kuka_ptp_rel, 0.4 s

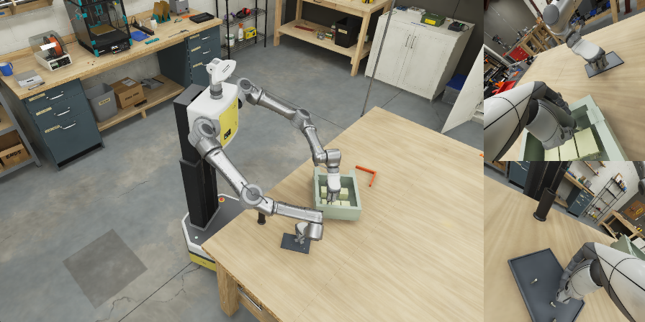R joints 56 32 -56 46 102 -89 -112, 654 -261 11, 0 0 -100, -61 79 0, 0, tips 19 44 122, 20 56 123, 7 48 69, -11 46 61. L joints 62 25 -62 76 65 -56 -3, 732 -14 135, 0 7 -100, -48 87 6, 21, tips 15 -31 133, 27 -68 134, 7 -70 134, -11 -46 61. Torso joints 776. Base. Camera 844 -1337 1554, -32 66 -68, 91 42 -1

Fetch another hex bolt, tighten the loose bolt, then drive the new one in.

R: PTP_REL {A1 0.13, A2 -0.24, A3 0.00, A4 -0.56, A5 -0.03, A6 -0.10, A7 -0.26}
L: PTP_REL {A1 -0.39, A2 -0.46, A3 -0.19, A4 -0.99, A5 -0.08, A6 0.64, A7 -0.65}
L: GRIP(6.4)
